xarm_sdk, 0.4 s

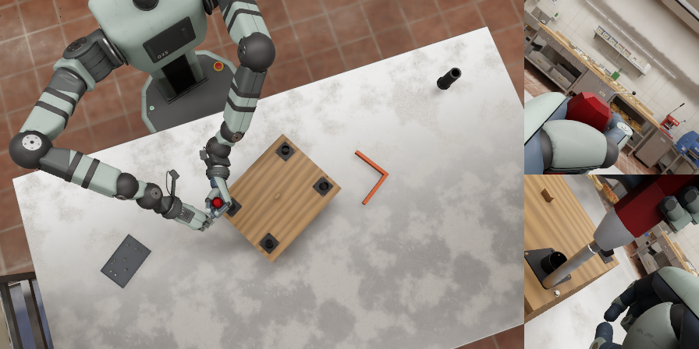R 581 -199 168, 21 11 -97, 86 46 24, 0, tips 15 31 91, 15 48 92, 6 36 62, -8 34 55. L 594 -184 290, 34 -94 8, -94 -34 -6, 0, tips 31 -55 85, 17 -29 61, 4 -28 60, -8 -25 56. Base. Camera 725 -89 1418, -13 8 -99, 55 83 0
right.set_servo_cartesian([581.2, -199.1, 168.0, 166.2, -0.1, 118.0])
right.set_gripper_position(0)
right.move_thumb(14.7, 31.2, 90.7)
right.move_index(15.3, 47.8, 91.9)
right.move_middle(5.6, 36.2, 62.1)
right.move_ring(-8.2, 33.7, 55.4)
left.set_servo_cartesian([594.4, -184.1, 290.1, -35.6, -84.1, 145.5])
left.set_gripper_position(0)
left.move_thumb(30.6, -55.0, 85.1)
left.move_index(16.5, -28.9, 60.7)
left.move_middle(4.4, -28.0, 60.2)
left.move_ring(-7.7, -25.1, 55.9)
base.move(0.0, 0.0, 0.0)

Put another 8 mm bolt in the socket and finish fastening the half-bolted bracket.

right.set_servo_cartesian([582.5, -199.3, 167.1, 166.3, -0.1, 118.0])
right.move_thumb(14.9, 31.5, 90.6)
right.move_index(15.7, 47.3, 91.9)
right.move_middle(5.6, 36.2, 62.3)
right.move_ring(-8.2, 33.6, 55.5)
left.set_servo_cartesian([595.2, -185.1, 306.8, -36.6, -84.0, 146.2])
left.move_thumb(28.1, -63.6, 79.8)
left.move_index(18.1, -36.8, 44.7)
left.move_middle(4.3, -38.0, 48.2)
left.move_ring(-9.1, -35.1, 43.0)
